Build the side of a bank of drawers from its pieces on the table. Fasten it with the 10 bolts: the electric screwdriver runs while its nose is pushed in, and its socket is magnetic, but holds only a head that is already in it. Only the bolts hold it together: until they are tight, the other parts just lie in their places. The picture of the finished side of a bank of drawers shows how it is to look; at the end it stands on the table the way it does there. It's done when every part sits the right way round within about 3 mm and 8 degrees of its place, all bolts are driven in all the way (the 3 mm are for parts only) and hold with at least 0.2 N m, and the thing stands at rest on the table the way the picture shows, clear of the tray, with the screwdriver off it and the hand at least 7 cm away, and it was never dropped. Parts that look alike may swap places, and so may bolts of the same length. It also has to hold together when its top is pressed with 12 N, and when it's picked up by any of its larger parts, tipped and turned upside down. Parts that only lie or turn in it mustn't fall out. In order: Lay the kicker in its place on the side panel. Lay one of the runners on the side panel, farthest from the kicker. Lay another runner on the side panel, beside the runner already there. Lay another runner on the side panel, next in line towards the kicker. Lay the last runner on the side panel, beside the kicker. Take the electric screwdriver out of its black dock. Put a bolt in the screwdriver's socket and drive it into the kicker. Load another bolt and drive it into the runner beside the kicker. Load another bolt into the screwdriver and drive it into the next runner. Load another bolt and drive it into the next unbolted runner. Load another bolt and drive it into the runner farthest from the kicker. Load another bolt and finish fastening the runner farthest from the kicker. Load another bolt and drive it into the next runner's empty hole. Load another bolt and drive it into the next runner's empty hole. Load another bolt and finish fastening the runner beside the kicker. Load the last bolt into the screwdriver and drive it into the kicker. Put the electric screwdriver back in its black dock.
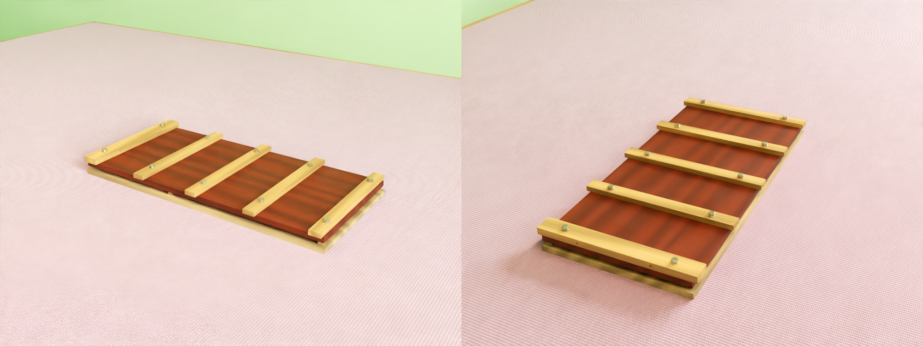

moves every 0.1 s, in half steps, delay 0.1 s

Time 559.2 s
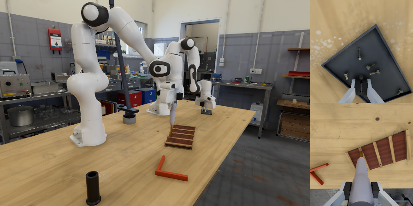C514 R524568500500600500560500580034e424454499 L617617658500600500564500423002e562470667

R501500501 L500490500
R508498511493500504500 L499480499500498500500
R517502523486500508500 L499470493499494501500
R524506533481500513500 L496462484494484503500
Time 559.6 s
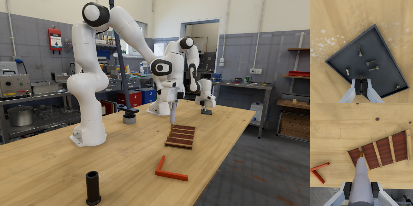C514 R526568502497600496560505580034e425454499 L616614658500600500565500424002e560469666

R526508536480500514500 L493456476490474507500
R526510536480498514500 L489454463487464510500
R526512536481498515500 L482454450486456514500
R525512534483500514500 L478460438484446518500
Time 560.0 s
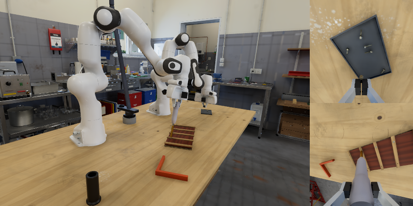C514 R531569509485597479558526577034e437457497 L614605651496600492580499440002e551463662

R522510531486500511500 L477466428483440522500e471480461
R517504526490498507500 L474470425481436527500
R514496520494498506500 L473472426483436528500
R506480509499500501500 L473474426484436532500
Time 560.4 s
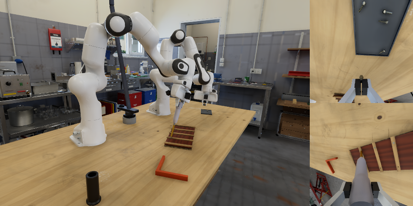C514 R535570515477592469555539574034e449462496 L609597636487596477598509482002e544458653

R500466503503500497500 L474474425485438534500
R504460501506500494500 L475476423487440535500
R511468506504500496500 L475480423488440539500
R522462512507500496500 L475482423490442544500
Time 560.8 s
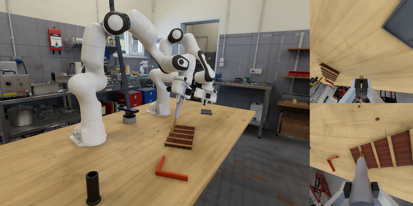C514 R536564516479593471556536575034e446460497 L603593620478589460591534525002e540455639

R535448519510500493500 L475482423491444545500
R546432525513500490500 L474482422492446547500
R553428532514502489500 L474484422494448548500
R563432539516500487500 L474484422495450552500e518504538
